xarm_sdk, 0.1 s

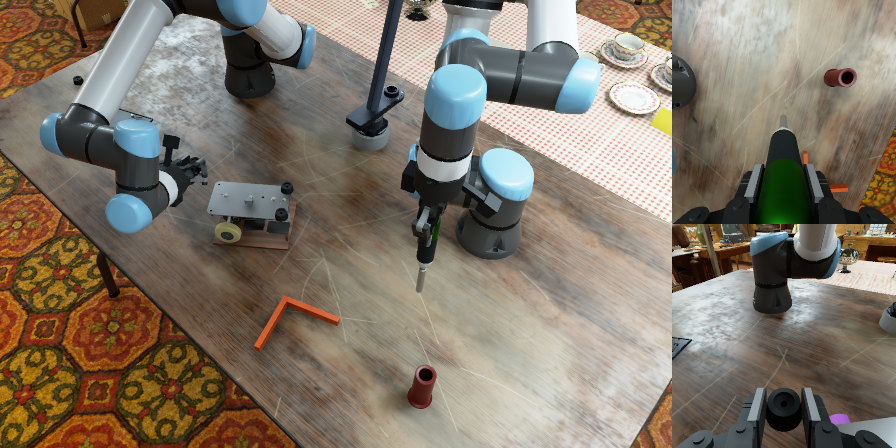R 474 -122 930, -77 -46 -44, -51 86 -1, 28. L 381 441 1102, 0 0 -100, 96 27 0, 31. Camera 925 739 1859, -46 -43 -78, -68 73 0
right.set_servo_cartesian([474.4, -122.0, 930.3, -178.3, -64.2, -151.0])
right.set_gripper_position(276)
left.set_servo_cartesian([380.9, 441.1, 1101.8, -179.9, 0.1, 105.5])
left.set_gripper_position(308)

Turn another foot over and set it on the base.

right.set_servo_cartesian([496.3, -75.5, 919.2, -179.3, -68.3, -150.9])
right.set_gripper_position(7)
left.set_servo_cartesian([380.9, 441.2, 1102.6, -179.9, 0.0, 105.5])
left.set_gripper_position(10)
